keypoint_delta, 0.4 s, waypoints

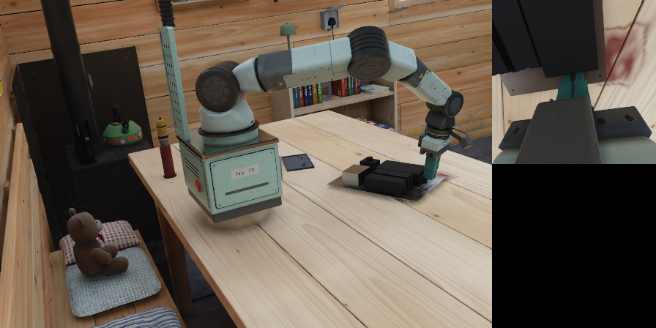R 473 584 1419, -14 98 12, 67 0 74, 6. Camera 622, -4 33 94, 99 11 0

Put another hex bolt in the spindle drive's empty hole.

R499507500504500505496500496
